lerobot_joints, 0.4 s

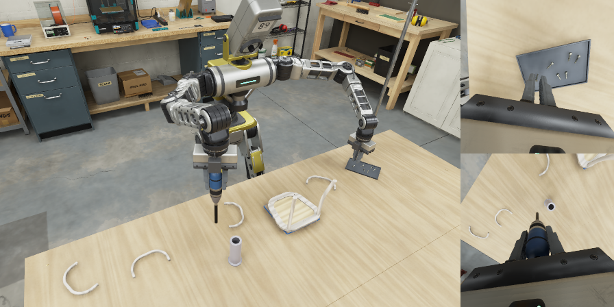R joints 102 36 -75 42 80 -111 -146, 567 -376 342, 0 -1 -100, 49 87 -1, 35. L joints 81 69 -105 88 85 -67 116, 425 432 41, 0 4 -100, 100 10 0, 10. Torso joints 400. Base. Camera 1118 -639 907, -70 39 -60, 48 88 2
{"right_j1.pos": 101.7, "right_j2.pos": 35.8, "right_j3.pos": -75.2, "right_j4.pos": 41.9, "right_j5.pos": 79.9, "right_j6.pos": -111.3, "right_j7.pos": -145.7, "right_grip.pos": 32, "left_j1.pos": 80.6, "left_j2.pos": 69.3, "left_j3.pos": -105.3, "left_j4.pos": 88.1, "left_j5.pos": 84.9, "left_j6.pos": -66.7, "left_j7.pos": 116.3, "left_grip.pos": 9, "t1.pos": 399.6, "forward.pos": 0.0, "left.pos": 0.0, "turn_left.pos": 0.0}

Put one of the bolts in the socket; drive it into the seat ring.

{"right_j1.pos": 101.8, "right_j2.pos": 35.9, "right_j3.pos": -75.2, "right_j4.pos": 42.0, "right_j5.pos": 79.9, "right_j6.pos": -111.5, "right_j7.pos": -145.6, "right_grip.pos": 23, "left_j1.pos": 79.2, "left_j2.pos": 68.4, "left_j3.pos": -105.3, "left_j4.pos": 86.5, "left_j5.pos": 85.4, "left_j6.pos": -65.3, "left_j7.pos": 114.7, "left_grip.pos": 9, "t1.pos": 399.7, "forward.pos": 0.0, "left.pos": 0.0, "turn_left.pos": 0.0}
